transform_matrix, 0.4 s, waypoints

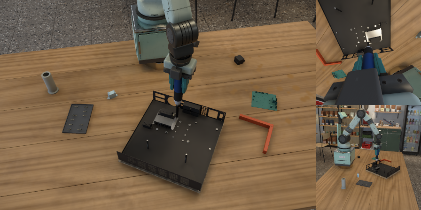R 408 -7 208, -1 0 -100, -54 -84 1, 32. Camera 1050 -164 892, -64 8 -76, 15 99 -2
matrix: 0.844 -0.536 -0.012 0.408 -0.536 -0.844 -0.002 -0.007 -0.009 0.008 -1.000 0.208; gripper: 0.032

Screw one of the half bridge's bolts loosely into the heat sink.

matrix: 0.844 -0.536 -0.011 0.409 -0.536 -0.844 -0.002 -0.007 -0.008 0.008 -1.000 0.210; gripper: 0.000
